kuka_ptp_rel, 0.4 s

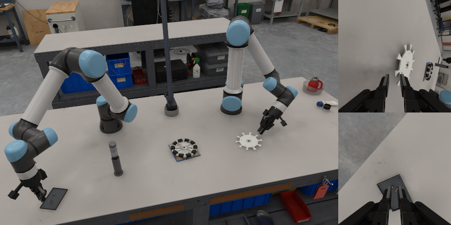R joints -41 26 99 126 90 4, 607 -718 76, 0 0 -100, -71 -71 0, 13. L joints -62 -2 145 109 58 -52, 382 469 51, 25 -67 -70, 24 -66 71, 24. Camera 1388 -263 958, -82 14 -56, 20 98 -4

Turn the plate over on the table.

L: PTP_REL {A1 3.42, A2 2.12, A3 1.95, A4 5.62, A5 -1.73, A6 3.20}
